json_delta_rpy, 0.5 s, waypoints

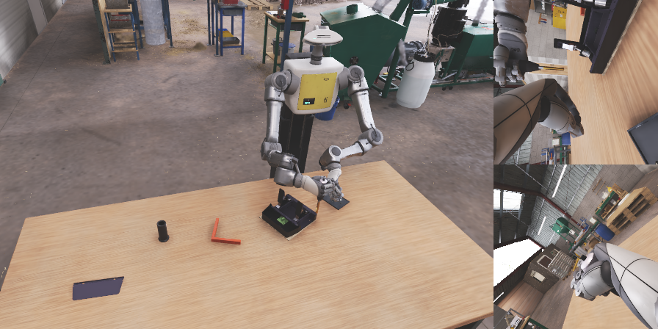R 761 -188 1039, 4 100 2, 100 -4 2, 0, tips 22 61 116, 21 38 77, 6 37 76, -10 33 70. L 694 -97 858, 64 35 -69, -55 83 -9, 0, tips 19 -45 123, 20 -56 124, 7 -48 68, -11 -46 61. Base. Camera 1684 -880 1892, -78 24 -58, 27 96 4

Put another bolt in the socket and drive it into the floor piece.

{"right": {"position": {"x": 1.5, "y": 98.1, "z": 56.6}, "rotation": {"roll": 0.1, "pitch": 0.1, "yaw": 9.7}, "thumb": {"thumb_x": 1.3, "thumb_y": 7.5, "thumb_z": -4.4}, "index": {"index_x": 0.1, "index_y": 8.8, "index_z": -16.0}, "middle": {"middle_x": -1.0, "middle_y": 9.0, "middle_z": -13.0}, "ring": {"ring_x": -1.1, "ring_y": 11.0, "ring_z": -11.1}}, "left": {"position": {"x": 48.7, "y": -3.0, "z": 25.8}, "rotation": {"roll": 13.1, "pitch": -16.0, "yaw": -6.2}, "thumb": {"thumb_x": 1.0, "thumb_y": -6.1, "thumb_z": -2.8}, "index": {"index_x": 0.8, "index_y": 4.7, "index_z": -2.2}, "middle": {"middle_x": 0.0, "middle_y": 1.0, "middle_z": 0.9}, "ring": {"ring_x": 0.1, "ring_y": 0.8, "ring_z": -0.3}}, "base": {"forward": 0.0, "left": 0.4, "turn_left": 0.0}}
